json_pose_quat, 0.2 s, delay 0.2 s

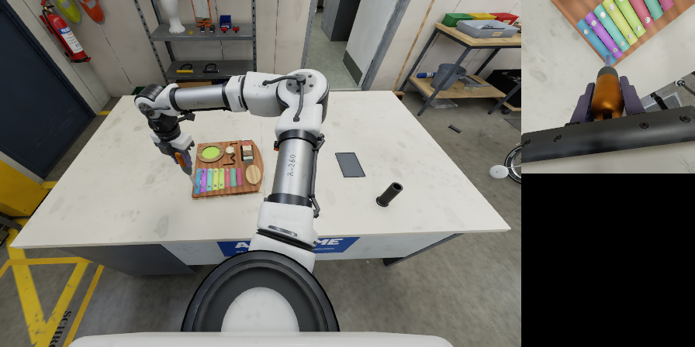R 678 261 195, 0 -1 -100, -34 -94 0, 34. Base. Head 0 52. Camera 245 0 683, 62 0 -79, 0 -100 0
{"arm": {"position": [0.678, 0.261, 0.195], "rotation": [0.003, 0.985, -0.173, 0.002], "gripper": 0.034}, "base": [0.000, 0.000, 0.000], "head": [-0.001, 0.907]}

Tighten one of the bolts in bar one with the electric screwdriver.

{"arm": {"position": [0.679, 0.261, 0.191], "rotation": [0.002, 0.985, -0.173, 0.002], "gripper": 0.000}, "head": [-0.002, 0.907]}
